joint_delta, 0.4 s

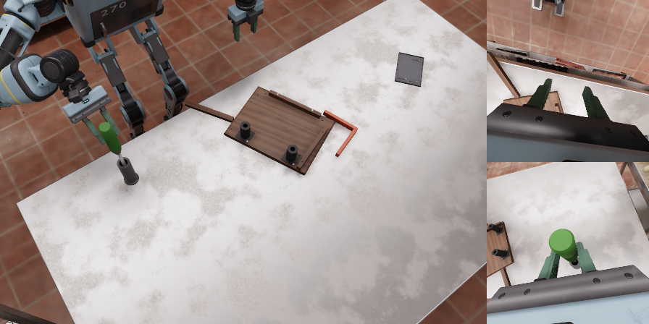R joints 88 57 -41 121 -126 86 -136, 573 -293 1024, 70 7 -71, 10 -100 -1, 33. L joints 94 62 -57 129 -92 106 -117, 398 284 931, 0 0 -100, 0 100 0, 60. Torso joints 384. Base. Camera 1263 -353 1961, -39 29 -88, 58 81 1

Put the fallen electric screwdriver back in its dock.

R492502497502492493502467 B500500500
